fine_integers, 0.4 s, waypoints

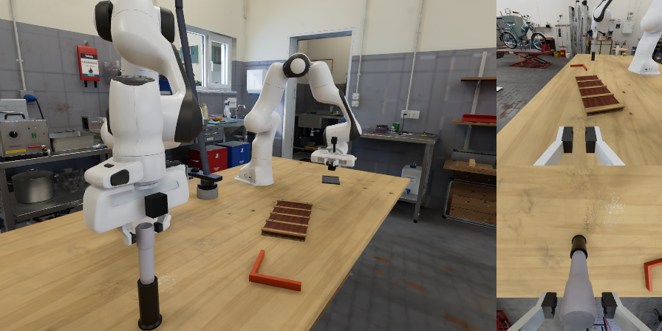R 447 -631 206, 1 0 -100, 1 100 0, 50. L 446 345 169, 17 -98 -14, -99 -17 0, 14. Camera 904 -931 464, -57 79 -23, 81 59 2
44686,-63127,20589,93,31274,-27,5034,44576,34530,16900,14456,-12153,12531,1362

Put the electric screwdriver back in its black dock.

44628,-63118,25948,-42,31202,85,5034,44571,34553,16904,14479,-12222,12525,1361
